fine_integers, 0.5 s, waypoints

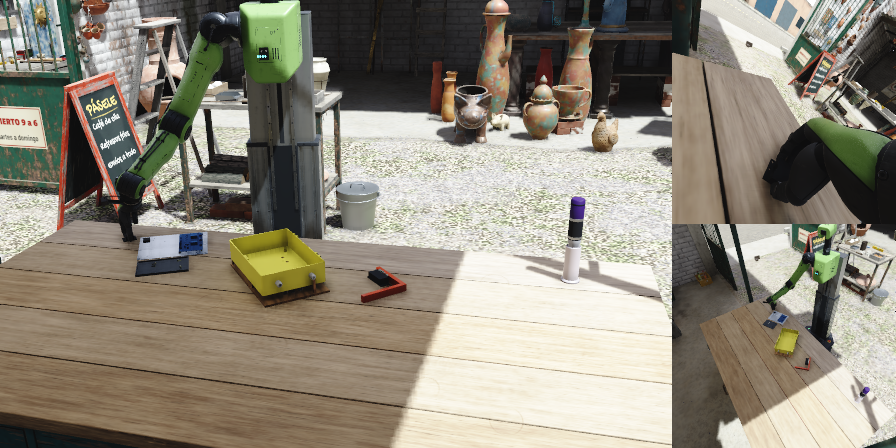R 346 -455 775, -1 0 -100, -89 -46 1, 27, tips 15 26 124, 23 68 125, 7 68 125, -10 42 56. Base. Camera 2348 315 1590, -93 -5 -37, -4 100 -3
34645,-45533,77500,26842,-16246,-86,2696,1541,2563,12433,2347,6764,12534,658,6754,12505,-994,4194,5630,0,0,0

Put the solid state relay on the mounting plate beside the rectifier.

34649,-45549,78071,26822,-16215,-91,1223,1704,4219,11974,2256,5990,12327,620,5889,12218,-993,4366,5549,-2,0,-3
